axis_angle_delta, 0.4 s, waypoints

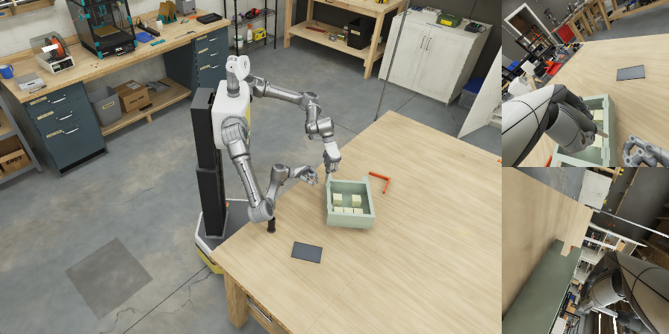R 526 -163 142, 84 -47 -28, 50 86 6, 0, tips 19 46 122, 20 55 123, 7 48 70, -11 45 62. L 567 -182 273, -3 8 -100, -50 86 8, 21, tips 16 -31 133, 27 -67 134, 7 -70 134, -11 -46 60. Base. Camera 288 -1589 1554, -7 73 -68, 100 8 -1

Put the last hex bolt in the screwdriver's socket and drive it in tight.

right position: 2.0 -4.9 0.5; rotation: 0.85 0.53 -0.04 18.3; thumb: 0.0 0.3 -0.1; index: 0.0 -0.3 -0.1; middle: 0.0 -0.1 0.3; ring: 0.0 -0.1 0.3
left position: 6.9 3.0 -2.2; rotation: -0.47 -0.84 0.26 0.2; gripper: 0.6; thumb: -0.5 -3.3 -1.3; index: -0.3 1.1 -0.3; middle: -0.1 2.0 -1.1; ring: 0.0 0.1 0.0
